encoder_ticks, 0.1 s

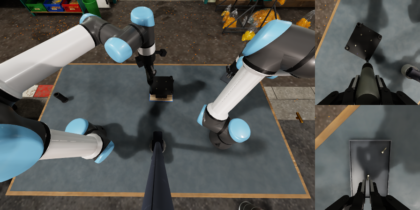R joints -33 18 119 137 90 -172, 551 -579 41, 0 0 -100, -65 -76 0, 8. L joints 36 -7 101 95 90 -26, 339 48 318, 1 -2 -100, -88 -47 0, 36. Camera -99 1 842, 43 0 -90, 1 -100 0
1672,2253,3401,3605,3072,88,8,2460,1973,3194,3127,3070,1755,36

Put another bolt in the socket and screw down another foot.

1670,2259,3404,3616,3072,87,9,2460,1973,3192,3125,3070,1755,27
